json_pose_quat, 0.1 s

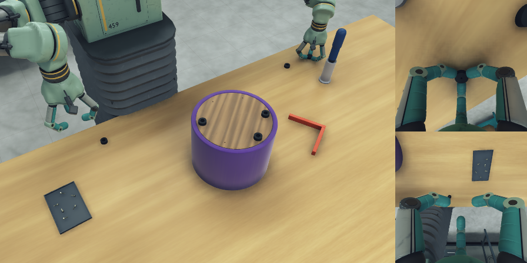R 429 -287 286, 0 0 -100, -50 -86 0, 44, tips 0 -30 132, 26 15 132, -26 15 132. L 303 718 -1, 0 0 -100, -35 -94 0, 20, tips 0 19 131, 15 -8 131, -15 -8 132. Base. Camera 1130 -340 973, -56 34 -76, 51 86 0
{"right": {"position": [0.429, -0.287, 0.286], "rotation": [0.001, -0.965, 0.261, 0.002], "gripper": 0.044, "thumb": [0.000, -0.030, 0.132], "index": [0.026, 0.015, 0.132], "middle": [-0.026, 0.015, 0.132]}, "left": {"position": [0.303, 0.718, -0.001], "rotation": [0.000, -0.984, 0.177, -0.002], "gripper": 0.020, "thumb": [0.000, 0.019, 0.131], "index": [0.015, -0.008, 0.131], "middle": [-0.015, -0.008, 0.132]}, "base": [0.000, 0.000, 0.000]}

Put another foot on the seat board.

{"right": {"position": [0.430, -0.287, 0.286], "thumb": [0.000, -0.031, 0.132], "index": [0.026, 0.014, 0.132], "middle": [-0.027, 0.014, 0.132]}, "left": {"position": [0.303, 0.718, 0.000], "rotation": [0.000, -0.984, 0.177, -0.003], "gripper": 0.005, "thumb": [0.000, 0.016, 0.130], "index": [0.010, -0.006, 0.128], "middle": [-0.010, -0.006, 0.128]}}
